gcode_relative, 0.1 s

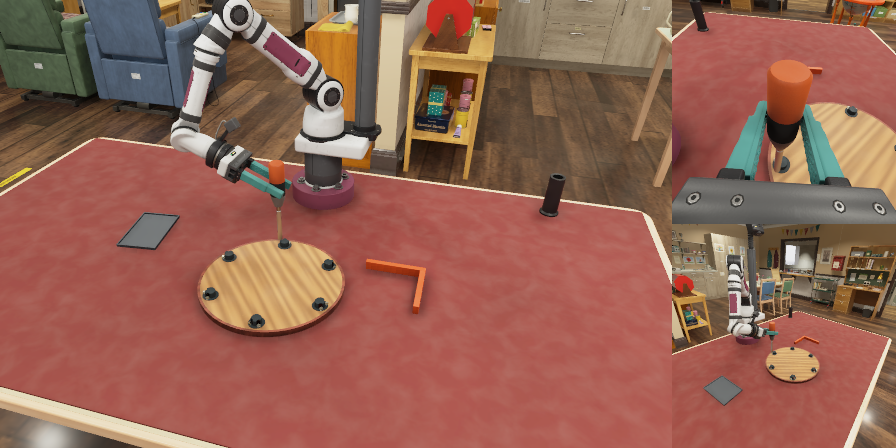R 273 -13 161, 3 93 -38, 100 -4 0, 34. Camera 1225 368 724, -81 -22 -54, -27 96 1

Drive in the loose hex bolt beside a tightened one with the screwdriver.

G91 G1 X0.3 Y0.4 Z-0.6 A0.0 B0.0 C0.0 S24.6
